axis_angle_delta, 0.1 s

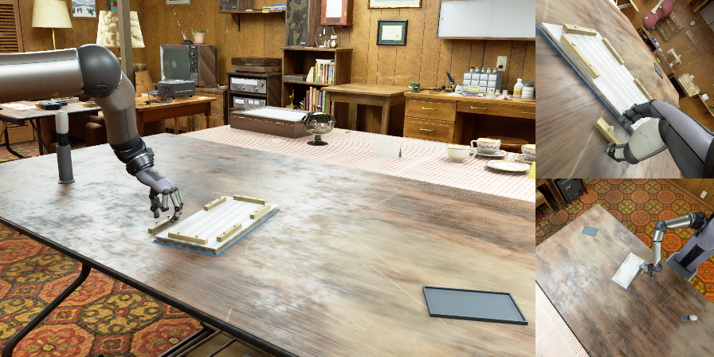R 524 -223 26, 1 0 -100, 20 -98 0, 36, tips 12 16 105, 20 64 105, 5 64 105, -8 34 54. Base. Camera -224 -1089 438, 77 58 -27, 61 -79 1

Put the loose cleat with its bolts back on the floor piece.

position: 0.0 0.1 -1.2; rotation: 0.36 -0.93 -0.02 0.1; gripper: 3.3; thumb: 0.0 0.1 0.0; index: 0.0 -0.1 0.0; middle: 0.0 0.0 0.0; ring: 0.0 0.0 0.0
base: 0.0 0.0 0.0
